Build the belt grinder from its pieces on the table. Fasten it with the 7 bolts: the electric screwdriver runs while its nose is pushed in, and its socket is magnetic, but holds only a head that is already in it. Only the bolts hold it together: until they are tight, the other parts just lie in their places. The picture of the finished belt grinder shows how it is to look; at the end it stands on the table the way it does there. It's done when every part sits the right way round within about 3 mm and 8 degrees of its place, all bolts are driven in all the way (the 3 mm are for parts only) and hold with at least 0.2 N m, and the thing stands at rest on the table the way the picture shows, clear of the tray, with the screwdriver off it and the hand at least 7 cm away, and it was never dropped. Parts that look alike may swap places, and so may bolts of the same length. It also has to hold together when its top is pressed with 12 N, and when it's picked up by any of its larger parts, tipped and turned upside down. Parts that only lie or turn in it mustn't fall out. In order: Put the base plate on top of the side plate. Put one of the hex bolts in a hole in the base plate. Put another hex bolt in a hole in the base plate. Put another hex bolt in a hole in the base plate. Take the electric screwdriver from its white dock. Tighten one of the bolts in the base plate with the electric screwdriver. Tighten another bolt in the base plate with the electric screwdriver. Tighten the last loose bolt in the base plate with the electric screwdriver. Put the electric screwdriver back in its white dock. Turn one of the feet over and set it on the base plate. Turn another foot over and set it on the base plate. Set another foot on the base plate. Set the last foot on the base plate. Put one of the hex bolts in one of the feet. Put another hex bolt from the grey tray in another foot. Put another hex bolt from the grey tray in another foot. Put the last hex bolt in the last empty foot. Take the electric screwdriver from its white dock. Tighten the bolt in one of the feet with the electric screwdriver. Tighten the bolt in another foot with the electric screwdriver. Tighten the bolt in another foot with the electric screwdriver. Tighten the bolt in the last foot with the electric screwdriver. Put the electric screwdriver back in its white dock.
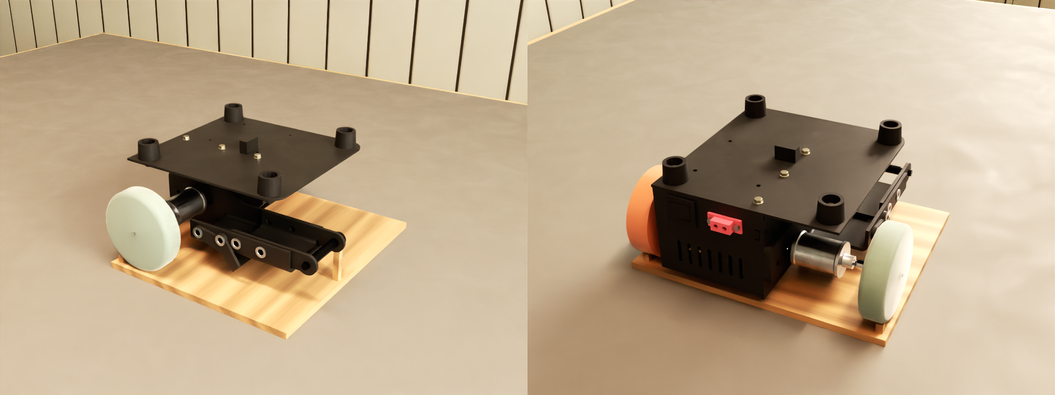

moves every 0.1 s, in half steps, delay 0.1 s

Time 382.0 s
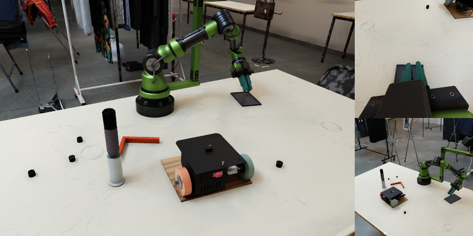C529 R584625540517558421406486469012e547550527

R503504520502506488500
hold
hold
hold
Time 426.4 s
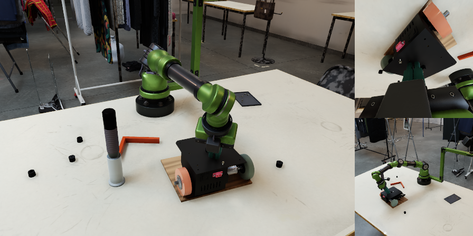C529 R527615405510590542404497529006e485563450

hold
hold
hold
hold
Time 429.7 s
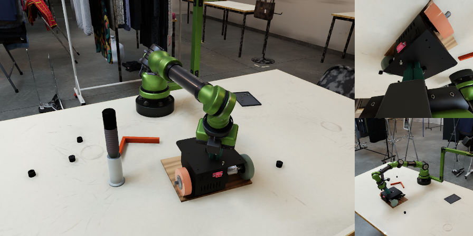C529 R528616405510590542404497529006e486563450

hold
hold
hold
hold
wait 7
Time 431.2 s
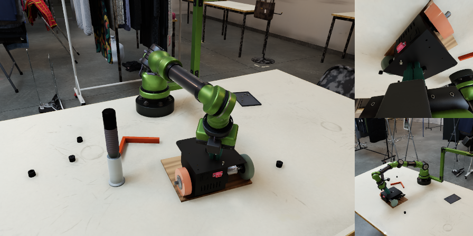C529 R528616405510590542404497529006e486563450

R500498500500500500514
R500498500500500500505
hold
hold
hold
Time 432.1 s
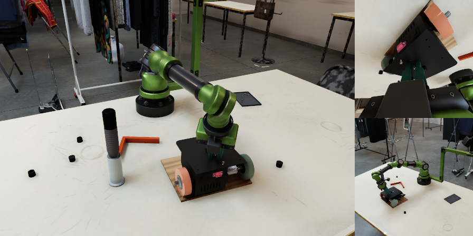C529 R528616405510590542404497529011e486563450

hold
hold
hold
hold
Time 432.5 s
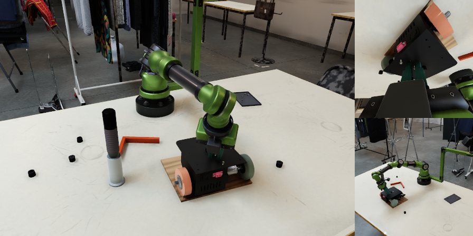C529 R528616405510590542404497529011e486563450

hold
hold
hold
hold
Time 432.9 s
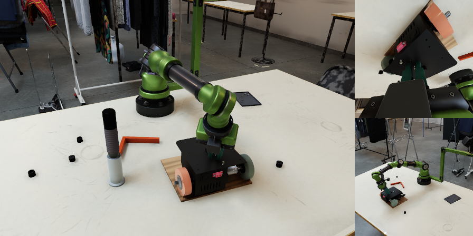C529 R528616405510590542404497529011e486563450

hold
hold
hold
hold
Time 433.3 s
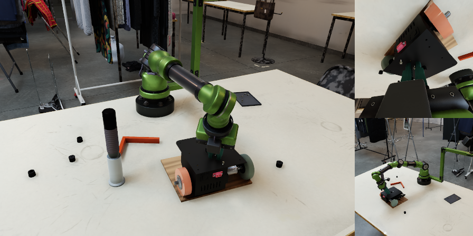C529 R528616405510590542404497529011e486563450

hold
hold
hold
hold
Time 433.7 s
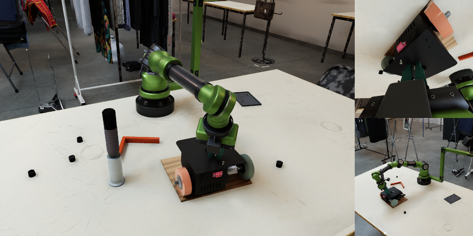C529 R528616405510590542404497529011e486563450

hold
hold
hold
hold
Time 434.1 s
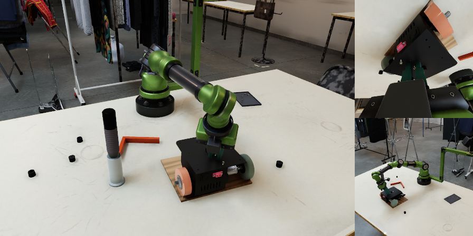C529 R528616405510590542404497529011e486563450

hold
hold
hold
hold
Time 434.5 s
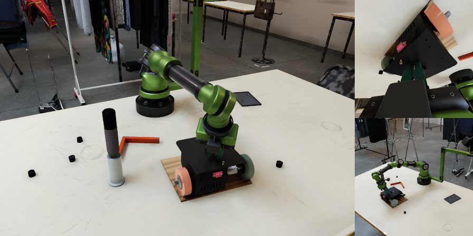C529 R528616405510590542404497529011e486563450

hold
hold
hold
hold
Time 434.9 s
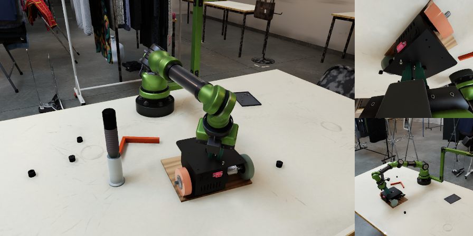C529 R528616405510590542404497529011e486563450

hold
hold
hold
hold
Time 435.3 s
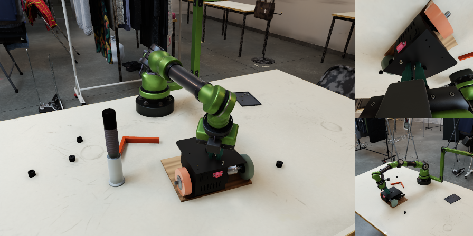C529 R528616405510590542404497529011e486563450

hold
hold
hold
hold
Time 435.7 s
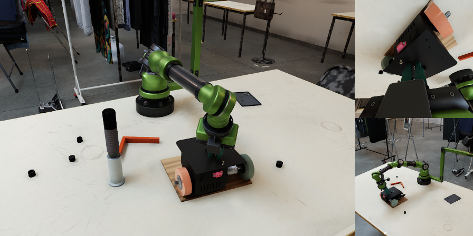C529 R528616405510590542404497529011e486563450

hold
hold
hold
hold
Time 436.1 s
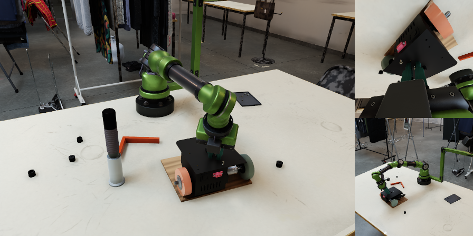C529 R528616405510590542404497529011e486563450

hold
hold
hold
hold
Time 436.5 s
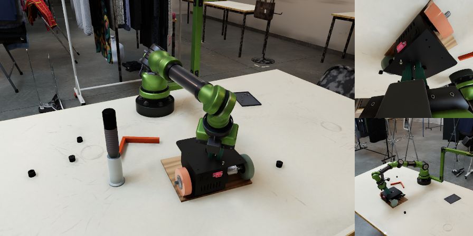C529 R528616405510590542404497529011e486563450

hold
hold
hold
hold
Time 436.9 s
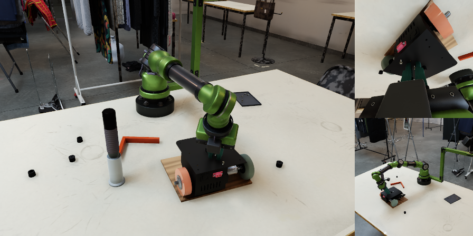C529 R528616405510590542404497529011e486563450

hold
hold
hold
hold
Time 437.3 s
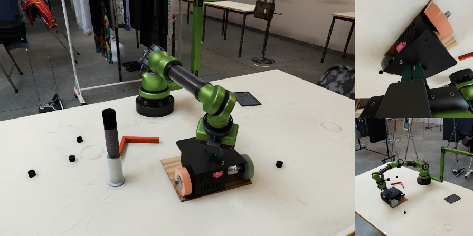C529 R528616405510590542404497529011e486563450

hold
hold
hold
hold
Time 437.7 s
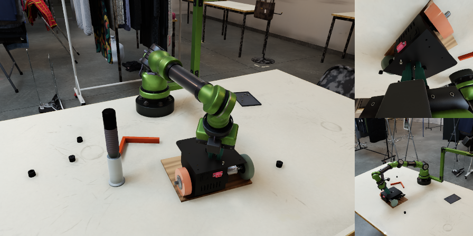C529 R528616405510590542404497529011e486563450

hold
hold
hold
hold
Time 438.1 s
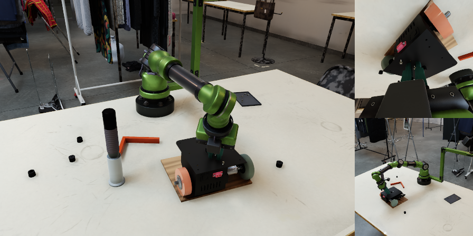C529 R528616405510590542404497529011e486563450

hold
hold
hold
hold
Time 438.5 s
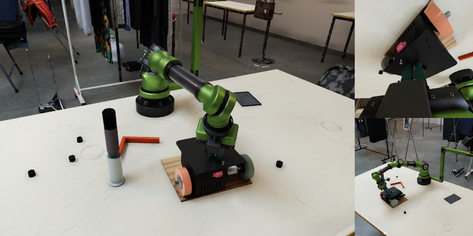C529 R528616405510590542404497529011e486563450

hold
hold
hold
hold
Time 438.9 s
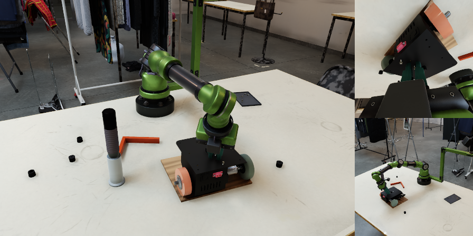C529 R528616405510590542404497529011e486563450

hold
hold
hold
hold
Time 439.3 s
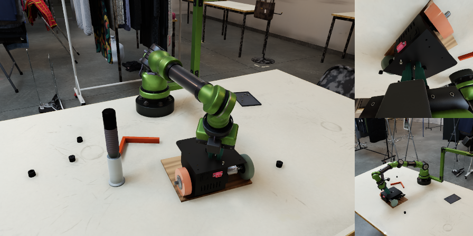C529 R528616405510590542404497529011e486563450

hold
hold
hold
hold
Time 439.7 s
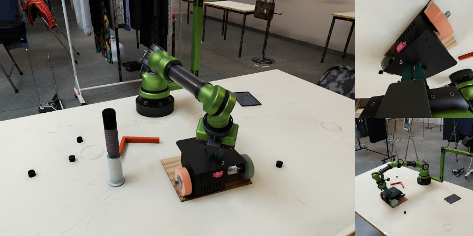C529 R528616405510590542404497529011e486563450

hold
hold
hold
hold
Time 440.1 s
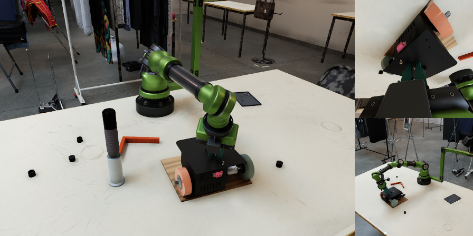C529 R528616405510590542404497529011e486563450

hold
hold
hold
hold
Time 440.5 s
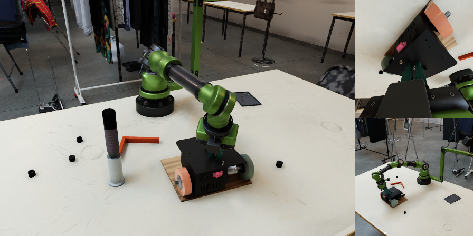C529 R528616405510590542404497529011e486563450

hold
hold
hold
hold
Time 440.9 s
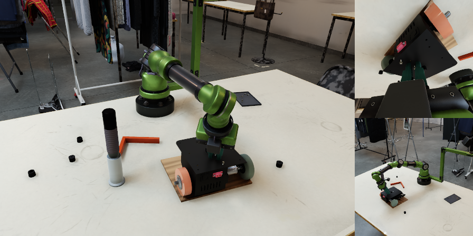C529 R528616405510590542404497529011e486563450

hold
hold
hold
hold
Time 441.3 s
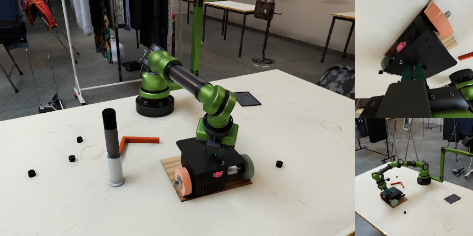C529 R528616405510590542404497529011e486563450

hold
hold
hold
hold
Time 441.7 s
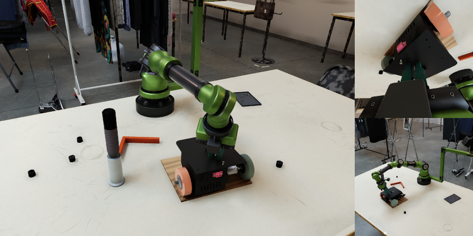C529 R528616405510590542404497529011e486563450

hold
hold
hold
hold
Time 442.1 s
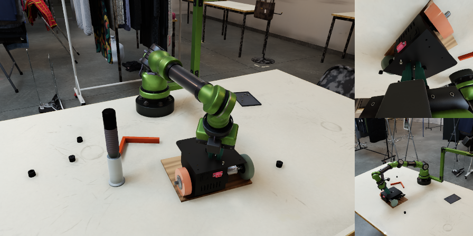C529 R528616405510590542404497529011e486563450

hold
hold
hold
hold
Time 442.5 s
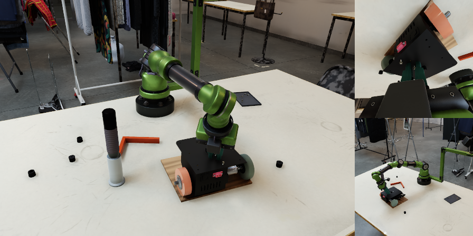C529 R528616405510590542404497529011e486563450

hold
hold
hold
hold
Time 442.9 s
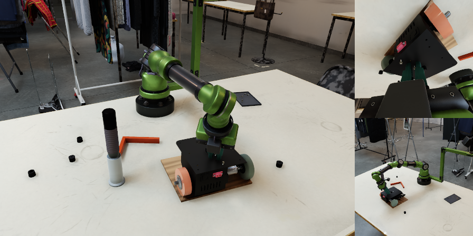C529 R528616405510590542404497529011e486563450

hold
hold
hold
hold
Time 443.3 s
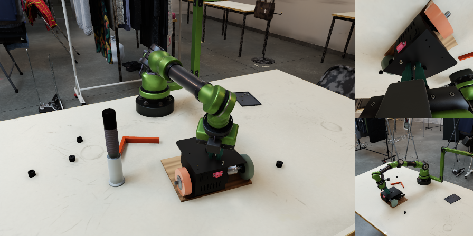C529 R528616405510590542404497529011e486563450

hold
hold
hold
hold
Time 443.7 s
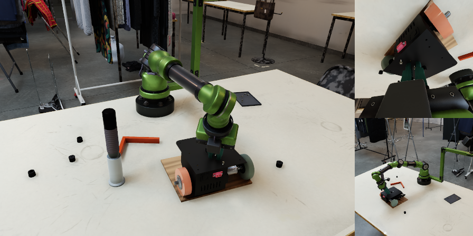C529 R528616405510590542404497529011e486563450

hold
hold
hold
hold
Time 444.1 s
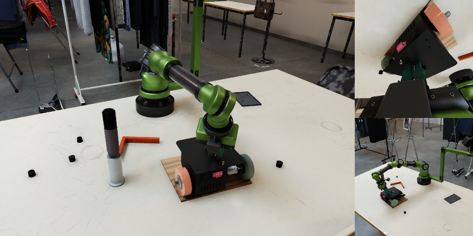C529 R528616405510590542404497529011e486563450

hold
hold
hold
hold
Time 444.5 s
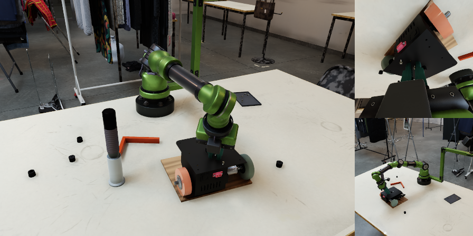C529 R528616405510590542404497529011e486563450

hold
hold
hold
hold
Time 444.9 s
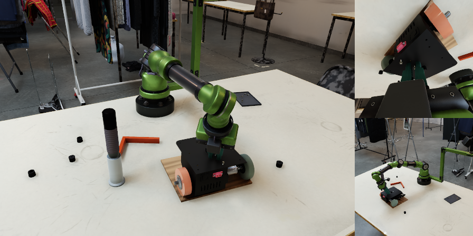C529 R528616405510590542404497529011e486563450

hold
hold
hold
hold
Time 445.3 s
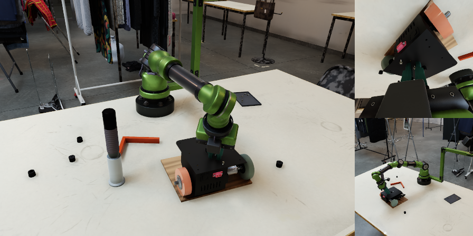C529 R528616405510590542404497529011e486563450

hold
hold
hold
hold
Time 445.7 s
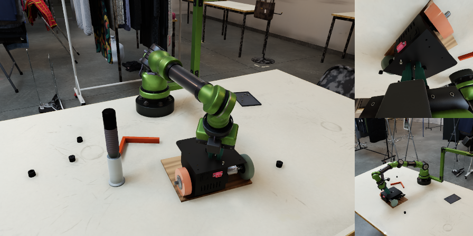C529 R528616405510590542404497529011e486563450

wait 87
R500498498
R500492498
R500486498
R496480501500500500505
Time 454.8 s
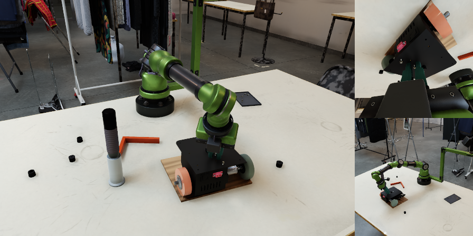C529 R528615405510590542404497529011e486563450

R490472501499498504500
R480462503498496510509
R471452506496494515500e500470512
R457446510493492519518
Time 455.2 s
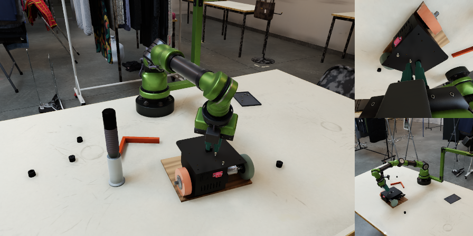C529 R525608405504591540404492527015e488560451

R446442518493492523500
R437440525494492525510
R436438530493492521500
R434438532492492517510
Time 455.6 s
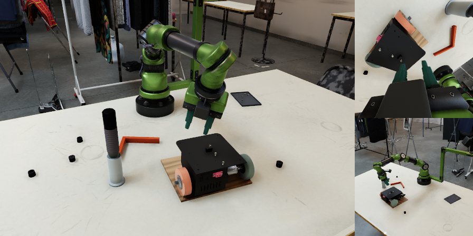C529 R513595410486593535405478522039e484548457

R432442532492492513500
R430444533489492510507e449442552
R428448531487494506500
R425454527484494500504
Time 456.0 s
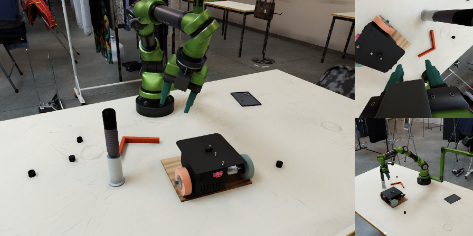C529 R499583416477593528406471519056e474533468

R422464522480494499500
R423472513475496498500e467446588
R428482503473496494500e489448593
R430494494471496492500e511456587
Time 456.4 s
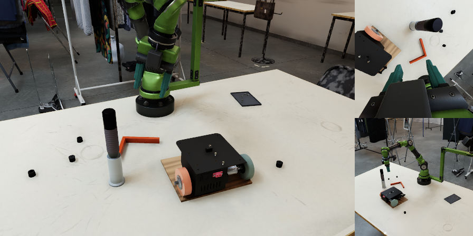C529 R481575420477597509405476519060e464521485

R435506485470494490500
R442512476470494488500
R447518469470494486500
R455522468470494486500
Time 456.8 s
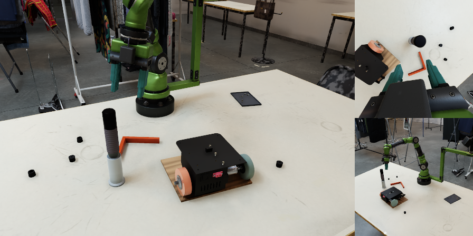C529 R468576418484598489403486520060e467514501

R463520471474496490500
R472516476481496493500
R481512483485498496500
R490506489492500497500
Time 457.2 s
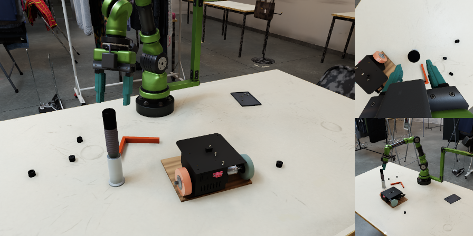C529 R459581411493595469402498518060e469512505

R495502495
hold
hold
hold
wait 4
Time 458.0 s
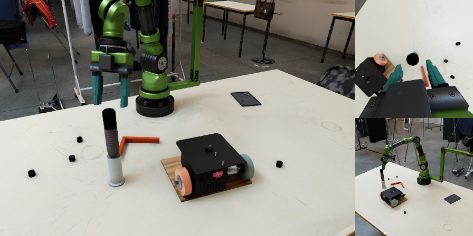C529 R458581410494594467402500518060e469512505

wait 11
R500508498
R499516494e503502492
R498532488
R495548482500500500503e500508474
R495556479
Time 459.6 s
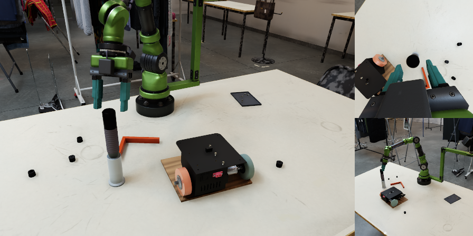C529 R458585409494594467402500518060e469513503

R498554476500500500493e501512464
R495546481
R498536486498498500490
R499524492
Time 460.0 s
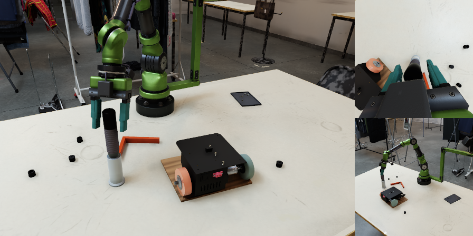C529 R457596404494594467402500518063e469515495

R499512496
R500504498
hold
hold
